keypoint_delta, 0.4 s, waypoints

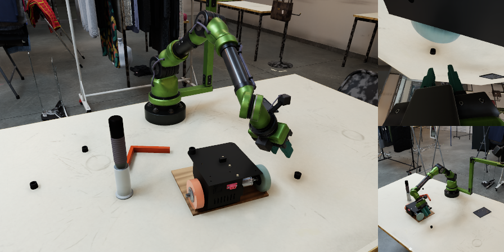R 271 455 689, 55 77 33, -68 19 71, 32. Camera 557, 1 49 87, 100 -2 0

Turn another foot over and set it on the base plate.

R527554505511495473534479502
